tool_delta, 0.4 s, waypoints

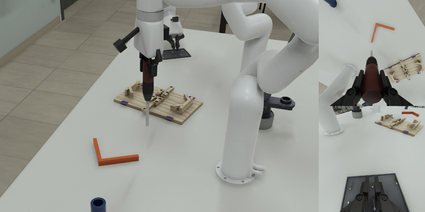R 111 841 2016, 21 54 -82, -97 0 -25, 11. L -10 560 1168, 0 100 0, -50 0 87, 34. Camera 896, 2 51 86, 100 -4 0

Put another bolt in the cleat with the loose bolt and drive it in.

R495501505500500500500 L500500499500500500466
